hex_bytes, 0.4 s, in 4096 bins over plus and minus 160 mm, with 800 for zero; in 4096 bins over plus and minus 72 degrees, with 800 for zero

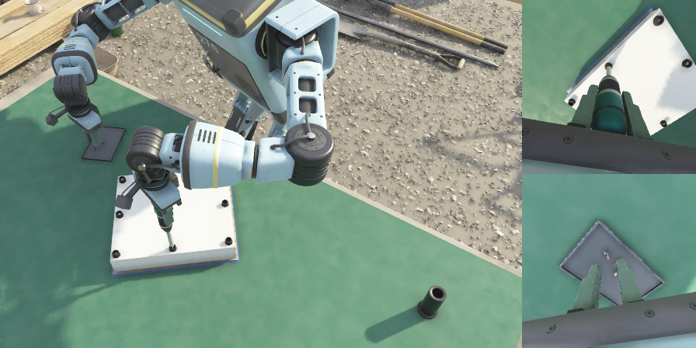R -520 1016 1014, 2 100 2, -75 0 66, 24. L -220 849 611, -1 100 0, -65 -1 76, 31. Base. Camera 1819, 0 76 65, 100 0 0

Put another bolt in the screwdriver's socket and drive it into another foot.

800800800800800800C938157FF814800800800FFF800800800
